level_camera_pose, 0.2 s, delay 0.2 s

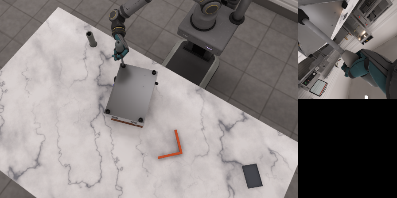R -154 1004 534, -49 8 -87, 86 -6 -50, 0, tips 12 39 100, 18 37 101, 3 25 94. Base. Camera 2072, 0 95 32, 100 0 0
R462751383451508413586494450000t500500500i500500500m500500500 B500500500

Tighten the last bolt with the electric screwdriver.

R463751383461509408591493460000t505511496i496487492m500498498
